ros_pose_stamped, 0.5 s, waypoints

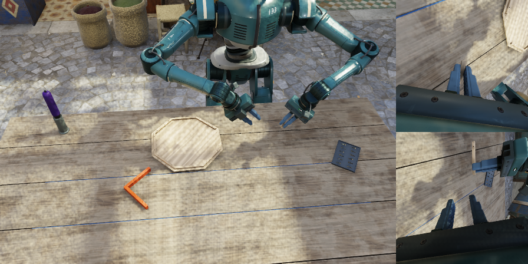R 458 -50 185, 1 69 -72, 2 72 69, 30. L 427 99 114, -4 -48 -88, -60 -69 40, 9. Base. Camera 1288 -352 1064, -66 6 -75, 9 100 0
right_pose: {position: {x: 0.4583, y: -0.0498, z: 0.1849}, orientation: {x: 0.013, y: 0.928, z: 0.372, w: 0.002}}
right_gripper: {position: 0.0297}
left_pose: {position: {x: 0.4265, y: 0.0989, z: 0.1135}, orientation: {x: 0.917, y: -0.312, z: 0.061, w: 0.240}}
left_gripper: {position: 0.0088}
base: {forward: 0.0000, left: 0.0000, turn_left: 0.000}

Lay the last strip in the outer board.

right_pose: {position: {x: 0.4559, y: -0.0320, z: 0.1750}, orientation: {x: 0.006, y: 0.924, z: 0.382, w: 0.005}}
left_pose: {position: {x: 0.4819, y: 0.0166, z: 0.1461}, orientation: {x: 0.929, y: -0.053, z: 0.009, w: 0.365}}
left_gripper: {position: 0.0000}
base: {forward: 0.0000, left: 0.0002, turn_left: 0.000}
